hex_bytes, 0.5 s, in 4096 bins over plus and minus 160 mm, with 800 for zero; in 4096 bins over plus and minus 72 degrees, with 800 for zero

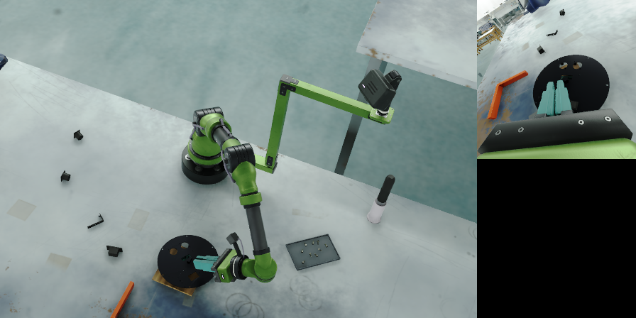R 22 1551 955, -81 47 35, 48 21 85, 6. Camera 2383, 6 75 66, 100 -9 0

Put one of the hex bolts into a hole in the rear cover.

7E271A9D981C8AB6AFF0F
